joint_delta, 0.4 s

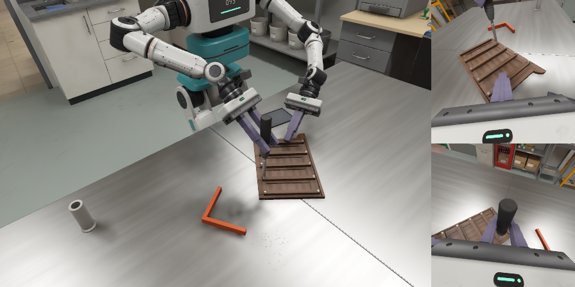R joints 103 53 -119 93 -125 31 56, 680 -291 168, 75 13 -64, 18 -98 0, 31. L joints 59 15 -78 63 -80 34 -48, 588 -104 37, 25 -78 -57, -95 -30 0, 0. Torso joints 333. Base. Camera 1119 -747 703, -65 41 -64, 58 81 -8

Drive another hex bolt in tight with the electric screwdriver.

R493503499498496494501469 L499494495488498507499500 B500500500
